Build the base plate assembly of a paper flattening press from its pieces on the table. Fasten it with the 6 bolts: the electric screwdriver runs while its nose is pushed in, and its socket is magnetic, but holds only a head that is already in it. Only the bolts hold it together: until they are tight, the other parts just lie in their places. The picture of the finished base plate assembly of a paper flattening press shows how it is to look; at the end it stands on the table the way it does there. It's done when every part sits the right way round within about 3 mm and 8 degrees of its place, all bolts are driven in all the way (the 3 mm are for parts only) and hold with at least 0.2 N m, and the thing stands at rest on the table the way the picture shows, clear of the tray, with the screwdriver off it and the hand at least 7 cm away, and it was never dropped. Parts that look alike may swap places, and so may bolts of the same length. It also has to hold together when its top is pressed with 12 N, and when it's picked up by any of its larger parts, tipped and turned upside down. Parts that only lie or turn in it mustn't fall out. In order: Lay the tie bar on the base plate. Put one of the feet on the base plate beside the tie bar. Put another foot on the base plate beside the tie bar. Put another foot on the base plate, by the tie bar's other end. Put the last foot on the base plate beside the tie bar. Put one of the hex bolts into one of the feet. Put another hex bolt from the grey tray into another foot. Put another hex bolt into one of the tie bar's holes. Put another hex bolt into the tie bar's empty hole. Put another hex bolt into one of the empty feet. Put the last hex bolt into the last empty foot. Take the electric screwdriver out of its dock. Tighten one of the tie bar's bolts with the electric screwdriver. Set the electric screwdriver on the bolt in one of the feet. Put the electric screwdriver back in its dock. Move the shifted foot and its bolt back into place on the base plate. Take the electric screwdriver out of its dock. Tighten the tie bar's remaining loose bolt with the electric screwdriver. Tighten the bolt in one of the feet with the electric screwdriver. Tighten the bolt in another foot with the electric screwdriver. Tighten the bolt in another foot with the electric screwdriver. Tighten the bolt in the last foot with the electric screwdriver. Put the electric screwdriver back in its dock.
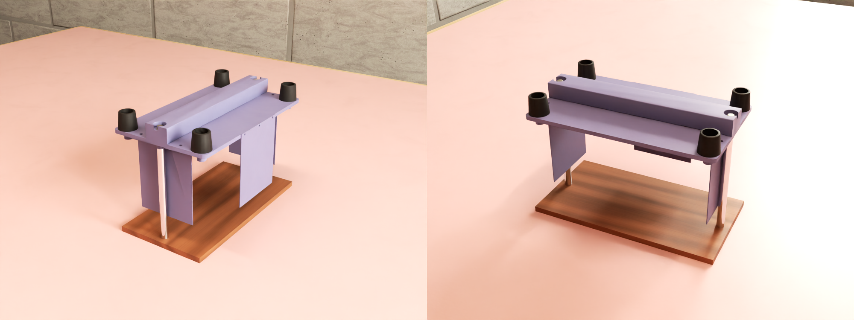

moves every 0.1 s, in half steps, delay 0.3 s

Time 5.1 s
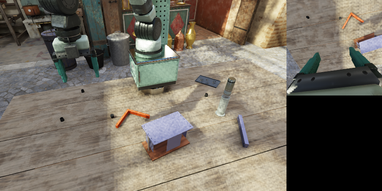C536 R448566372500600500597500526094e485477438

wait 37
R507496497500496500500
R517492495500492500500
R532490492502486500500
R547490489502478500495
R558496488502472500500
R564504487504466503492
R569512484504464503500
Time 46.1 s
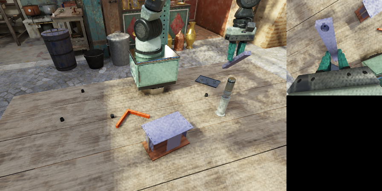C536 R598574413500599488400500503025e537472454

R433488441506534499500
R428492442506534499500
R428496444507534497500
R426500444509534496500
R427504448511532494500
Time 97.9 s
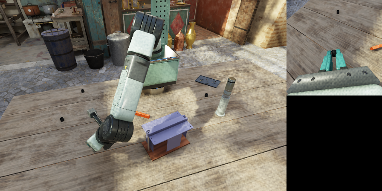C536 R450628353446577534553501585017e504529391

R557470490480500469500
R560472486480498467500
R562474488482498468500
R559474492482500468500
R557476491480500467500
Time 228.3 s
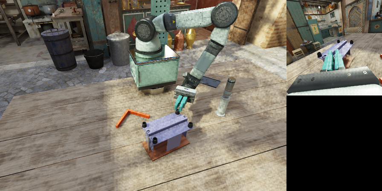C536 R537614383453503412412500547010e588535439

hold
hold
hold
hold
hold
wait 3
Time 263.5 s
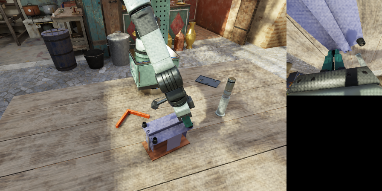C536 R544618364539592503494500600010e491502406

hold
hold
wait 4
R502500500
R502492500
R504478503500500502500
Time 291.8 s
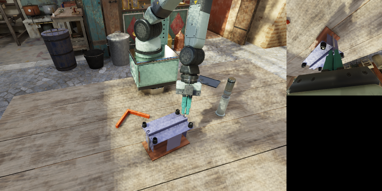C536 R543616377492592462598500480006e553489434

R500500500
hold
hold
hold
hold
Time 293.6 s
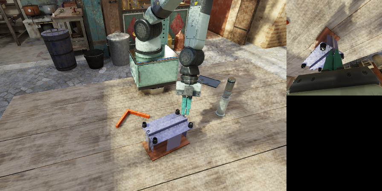C536 R544617377492592461598500480006e553489434

R500504500
hold
R500502498
R502502500
R502502502
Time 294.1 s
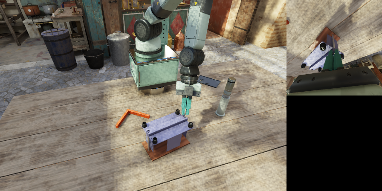C536 R544617377492592461598500480006e553489434

R499502504
R496502501
hold
R499502496
hold
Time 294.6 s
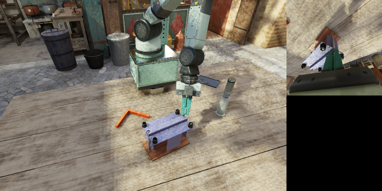C536 R544617377492592461598500480006e553489434

R500500500
hold
R502500500
hold
hold
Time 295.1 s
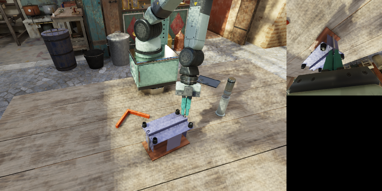C536 R543617377492592462598500480006e553489434

hold
R500500500
hold
R500502500500500500515
R500502500500500500507
hold
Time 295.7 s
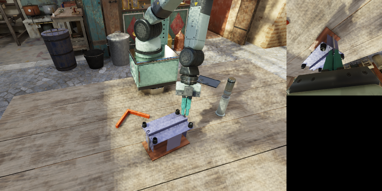C536 R543617377492592462598500480006e553489434

hold
hold
hold
hold
hold
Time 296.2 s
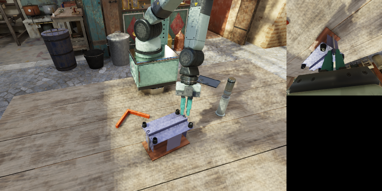C536 R543617377492592462598500480013e553490434

hold
hold
hold
hold
hold
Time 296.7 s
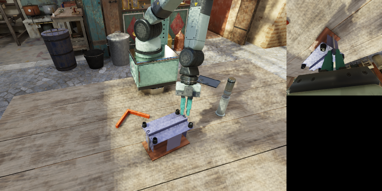C536 R543617377492592462598500480013e553490434

hold
hold
hold
hold
hold
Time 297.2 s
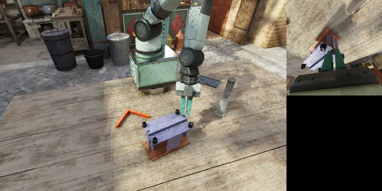C536 R543617377492592462598500480013e553490434

hold
hold
hold
hold
hold
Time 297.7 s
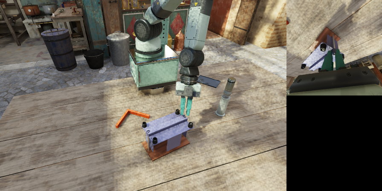C536 R543617377492592462598500480013e553490434

hold
hold
hold
hold
hold
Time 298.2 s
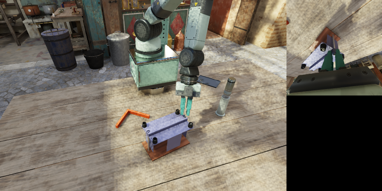C536 R543617377492592462598500480013e553490434

hold
hold
hold
hold
hold
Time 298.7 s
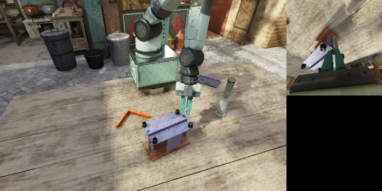C536 R543617377492592462598500480013e553490434

hold
hold
hold
hold
hold
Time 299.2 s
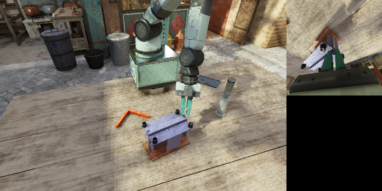C536 R543617377492592462598500480013e553490434

hold
hold
hold
hold
hold
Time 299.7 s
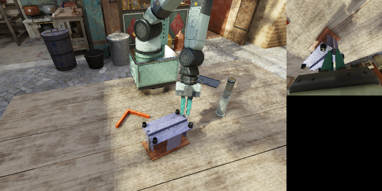C536 R543617377492592462598500480013e553490434

hold
hold
hold
R500496500
R502486500
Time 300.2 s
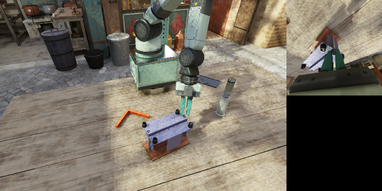C536 R543617377492592462598500480013e553490434

R505474503
R511456508502496500500
R521440517506492499504
R536430524513486499500
R547432530517482497500
R556440536521478498500e445464529
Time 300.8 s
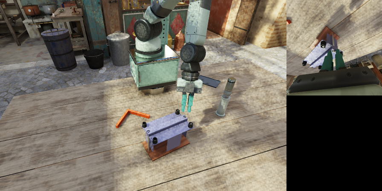C536 R544612378492592462598500481013e551485438

R559452541525474499500
R563464540525472499500
R565472540524474501500
R569476543526474503500
R568482545526474503505
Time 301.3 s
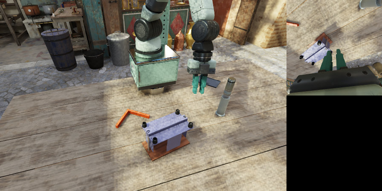C536 R557595386499597477600501500017e536474447

R564486548524474503500
R561490552523472505503
R558494555523472507500
R554496556523474509500
R549498559523474509500
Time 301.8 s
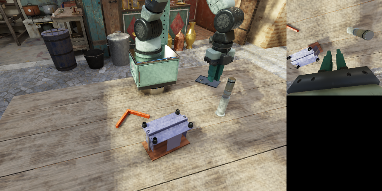C536 R576588399500600500597501525022e537475446

R545500560522474511500
R542500562520474510500
R540504562520474512504
R539510565519474514500
R536514565519474514505
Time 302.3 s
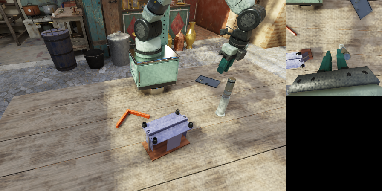C536 R590587415488597520587501549020e546480443

R537514569519474516500
R535514569517474516500
R528518569517474518500
R522524570516474520500
R519530574514474519505
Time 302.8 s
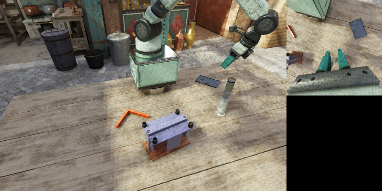C536 R602590435466588532570501571025e562491442

R519534575514474519504e562554527
R517538573512474519500
R515544575512474521500
R509552573510474522500
R506560571508474520500
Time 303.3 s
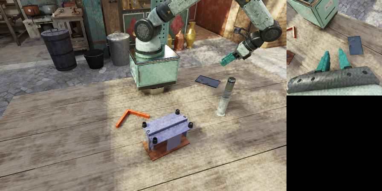C536 R608597455443575533550500587030e579506447

R504566566508476520505
R502570558507480518500
R497578554505482515500
R497580544503484513497
R497586532502488511500
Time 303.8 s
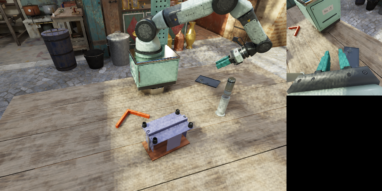C536 R610613474422559522527500596030e594529459

R499586522501492506500
R499574512502496502500
R501558506
R502536500500500500500
R502518500
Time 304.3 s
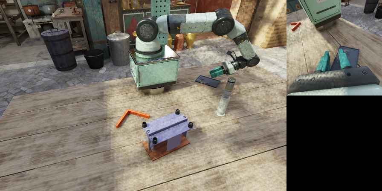C536 R609634483415550514516500599031e599550466

hold
hold
hold
hold
hold
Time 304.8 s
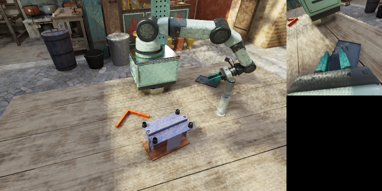C536 R610643484414550513515500599031e599559468

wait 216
R500502500500498500495
R498504500
R498504500500496500483
R496508499500494500500
R496510501500494500496
R494510501500496500500
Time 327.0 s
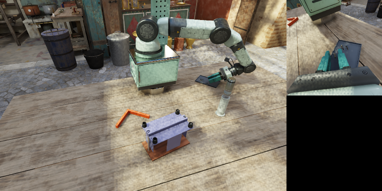C536 R609643484414550512514500599014e599559469

R496510499
R496510499500498500500
R496510501
R496508501
R496506499
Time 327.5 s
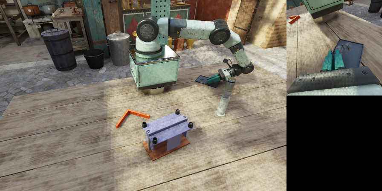C536 R608646484414550509510500599010e600561470

R500500500
hold
hold
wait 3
R500500500500500500490
hold
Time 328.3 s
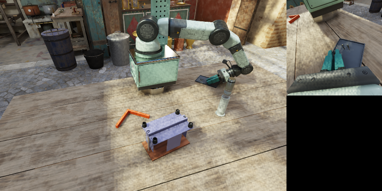C536 R608647484414550509510500600010e600561470

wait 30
R500498500
R502490500
R502478498
R501458494500500498500
R500438490
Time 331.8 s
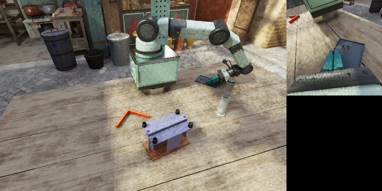C536 R608646484414550509510500600006e600561470

R504422482499500496500
R506412473499500494500
R504408460498500489500
R500412449499498487500
R503416437499498485500
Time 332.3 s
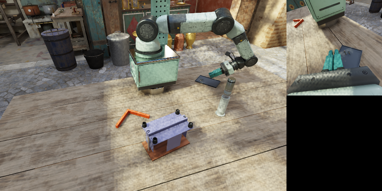C536 R609628480416553508510500600006e598542466

R503424429497500483500
R501430418498500481500
R495438415498498479500
R488446412496498479500
R482452412496498479500
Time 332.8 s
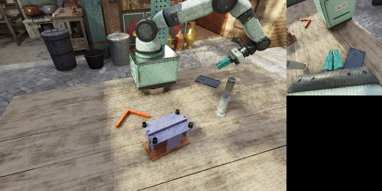C536 R609608464424565507509500600006e591521459

R476458409499498477500
R474464409499498477500
R473470404497500477500
R471474406497500477500
R462474410499498477500
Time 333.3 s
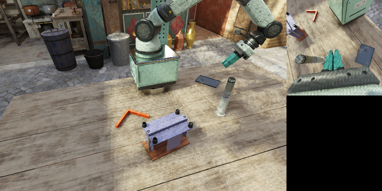C536 R603593437441581505508500600006e573498447

R454476415499498477500
R446482417497498475500
R440486418497500475500
R434490427499500477500
R426492431499498477500
